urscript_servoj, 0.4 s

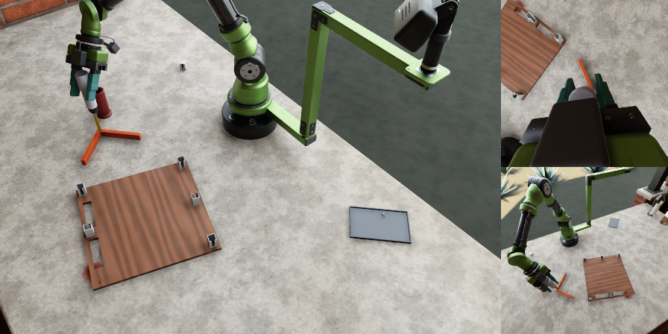R joints 37 19 -6 104 27 64 -115, 407 -206 176, 50 28 -82, 50 -87 0, 39. Camera 659 857 970, -41 -54 -74, -79 61 0
servoj([0.6444, 0.3316, -0.1040, 1.8152, 0.4756, 1.1209, -2.0128])
rq_move(149)

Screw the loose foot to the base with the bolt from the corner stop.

servoj([0.6463, 0.3318, -0.1047, 1.8148, 0.4748, 1.1229, -2.0150])
rq_move(254)
